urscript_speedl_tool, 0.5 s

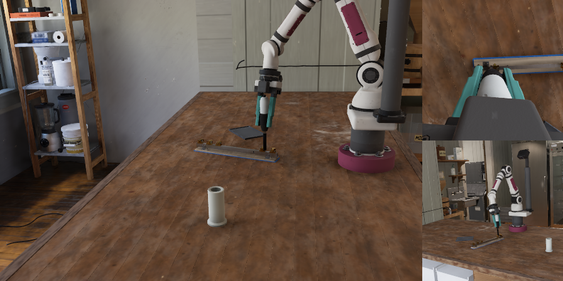R 157 389 1365, -15 96 -22, -81 1 58, 30. Camera 516, -1 31 95, 100 4 0

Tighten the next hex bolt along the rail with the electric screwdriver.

speedl(in_tool([-0.001, 0.000, 0.002, 0.00, 0.00, 0.00]), a=5)
rq_move(255)
